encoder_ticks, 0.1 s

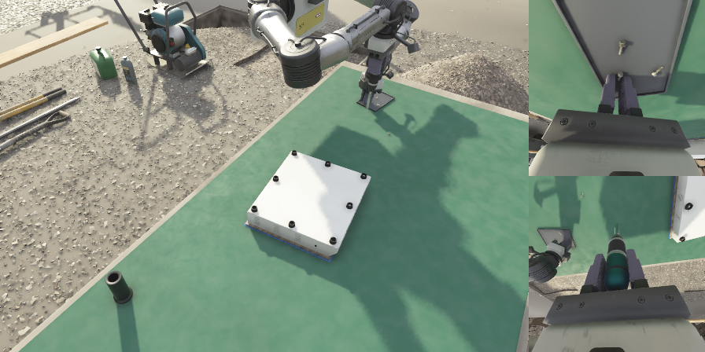R joints 90 45 -78 121 96 -100 77, 430 -170 314, 1 0 -100, 0 -100 0, 31. L joints 59 37 -98 122 58 -77 -38, 333 105 17, -5 -8 -100, 81 -58 1, 10. Torso joints 321. Base. Camera 754 -1237 878, -41 58 -70, 82 58 -1
3076,2556,1157,3430,3140,914,2927,31,2722,2473,937,3434,2709,1167,1621,10,321,0,0,2048

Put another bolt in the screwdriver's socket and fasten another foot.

3078,2557,1158,3429,3141,912,2926,0,2721,2471,936,3431,2706,1169,1622,0,321,0,0,2048
